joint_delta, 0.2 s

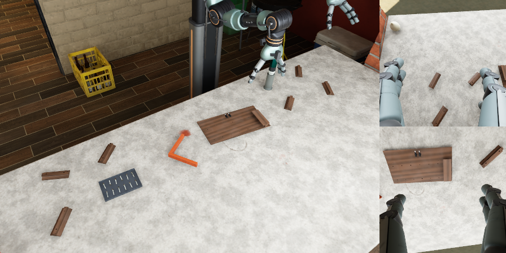R joints 34 -8 77 -7 -111 -78, 581 -183 269, 0 0 -100, 17 99 0, 126, tips 0 -75 146, 12 74 147, -12 74 147. L joints 2 28 124 28 -77 97, 548 285 363, 69 -12 -71, -17 -99 0, 126, tips 0 75 145, 12 -74 147, -12 -74 147. Torso joints 879. Base. Camera 1258 -982 964, -60 38 -70, 53 85 0

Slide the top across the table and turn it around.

R499514500517501498500t500500500i500500500m500500500 L508465506473476482500 B499520500
